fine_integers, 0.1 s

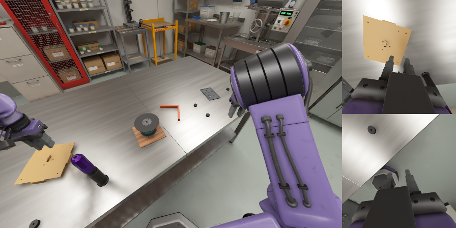R 502 -424 139, -1 0 -100, -11 -99 0, 36. L 500 440 134, 0 -1 -100, 5 -100 1, 30. Base. Head -11 45. Camera 130 -16 589, 69 -14 -71, -20 -98 0
50242,-42404,13904,-31357,1788,141,3562,50016,43975,13397,31330,796,-69,2997,0,0,0,-1998,7865

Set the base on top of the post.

55881,-39700,10737,-31408,1040,10,3562,50669,48683,8928,31402,-78,91,2997,-1,0,-2,-1998,7865
